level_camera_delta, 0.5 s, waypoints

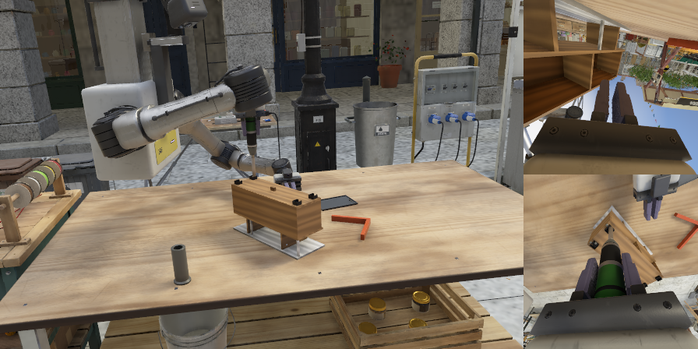R -54 300 1421, 0 100 1, 99 0 10, 33. L 71 530 1433, 12 18 -98, 99 0 13, 9. Base. Camera 629, -2 30 95, 100 6 0

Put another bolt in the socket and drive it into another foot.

R499504499500500500467 L500500500500500500501 B500500500
